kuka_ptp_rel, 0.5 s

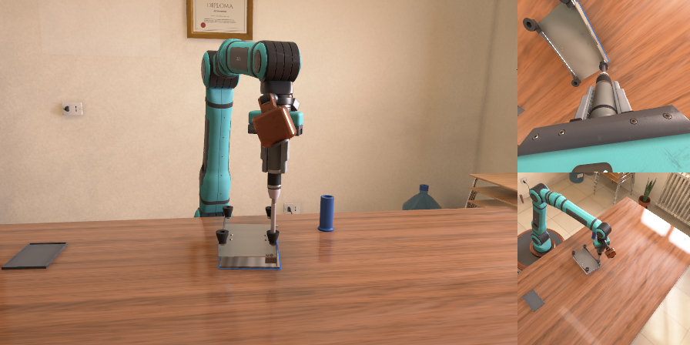R joints 19 8 86 0 85 33, 710 -224 237, 0 0 -100, 79 61 0, 30. Base. Camera 1427 -802 418, -78 58 -21, 59 80 2

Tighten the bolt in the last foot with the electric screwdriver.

PTP_REL {A1 0.08, A2 0.07, A3 0.25, A4 0.00, A5 -0.33, A6 -0.08}
GRIP(20.2)
